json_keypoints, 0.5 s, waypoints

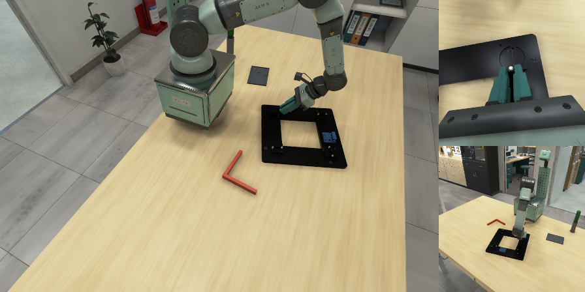R 327 124 48, -62 -20 -76, -33 94 2, 12. Camera 394 -654 743, -26 55 -79, 91 42 -1
{"arm": {"points": [402.2, 148.0, 138.4, 332.7, 109.2, 47.1, 322.2, 139.7, 47.9]}}

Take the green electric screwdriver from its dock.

{"arm": {"points": [405.4, 148.4, 151.3, 335.8, 109.6, 60.0, 325.3, 140.1, 60.8]}}
